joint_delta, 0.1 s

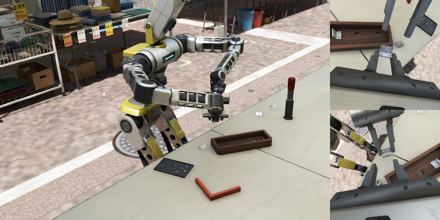R joints 93 46 -107 88 -40 68 -89, 428 -122 140, -31 64 -70, 91 42 -1, 42. L joints 88 27 -107 115 -125 38 43, 409 -61 110, 29 -61 -74, -88 -46 4, 30. Torso joints 363. Base. Camera 1095 -1502 930, -51 74 -43, 84 54 -6

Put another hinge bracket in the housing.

R500501500501499499499500 L485493504505452492497494
